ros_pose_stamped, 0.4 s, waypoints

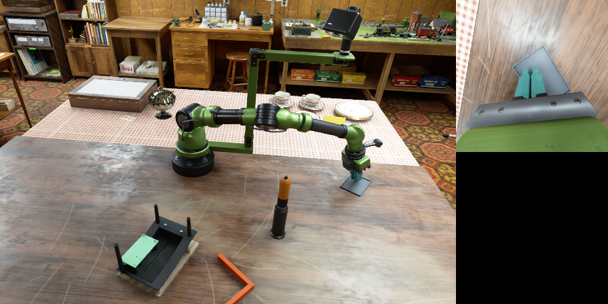R 25 633 782, -18 29 -94, 86 51 -1, 7. Camera 1036 231 1515, -83 -7 -55, -10 99 2
pose: {position: {x: 0.0248, y: 0.6334, z: 0.7824}, orientation: {x: -0.486, y: -0.856, z: -0.084, w: 0.154}}
gripper: {position: 0.0065}

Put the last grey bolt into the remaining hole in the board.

pose: {position: {x: 0.0905, y: 0.5229, z: 0.8011}, orientation: {x: -0.286, y: -0.942, z: -0.047, w: 0.168}}
gripper: {position: 0.0074}
